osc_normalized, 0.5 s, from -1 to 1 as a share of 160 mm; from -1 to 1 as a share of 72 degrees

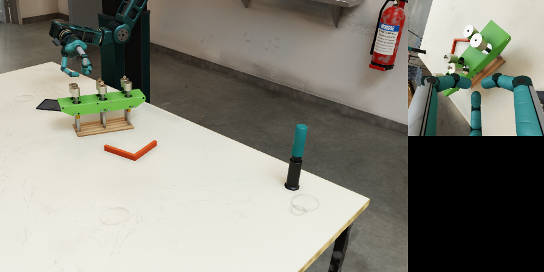R 193 -479 942, 67 -17 -72, -72 9 -69, 21, tips 0 -18 136, 17 10 137, -16 9 136. Base. Camera 1596 -1465 1572, -56 69 -46, 76 65 5

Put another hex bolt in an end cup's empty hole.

[-0.502, 0.039, -0.510, 0.061, 0.352, 0.075, 0.72, 0.000, 0.000, 0.000, 0.000, 0.000, 0.000, 0.000, 0.000, 0.000, 0.000, 0.000, 0.000]
